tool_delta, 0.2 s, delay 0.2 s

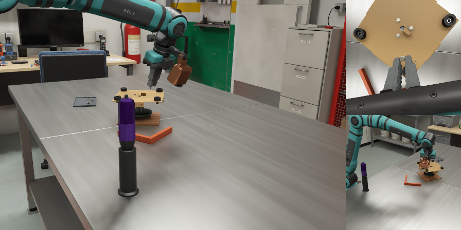R -68 244 1186, -29 92 25, 65 0 76, 8. Base. Camera 398, 1 29 96, 100 -2 0

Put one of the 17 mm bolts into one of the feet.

R458501506501507500492 B500500500
